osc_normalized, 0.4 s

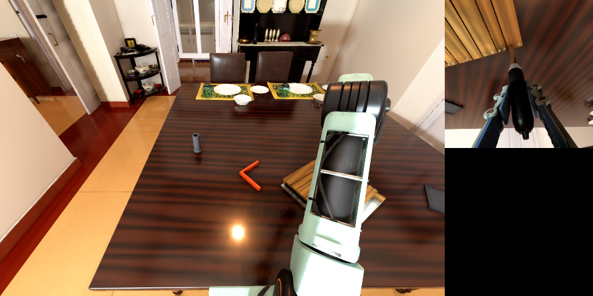R 652 -422 206, 27 -42 -87, 85 53 0, 29. Base. Camera 2 136 688, 76 -1 -65, -1 -100 0

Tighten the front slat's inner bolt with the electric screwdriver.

[0.000, 0.000, 0.000, 0.000, 0.000, 0.000, 1.00, 0.000, 0.000, 0.000]
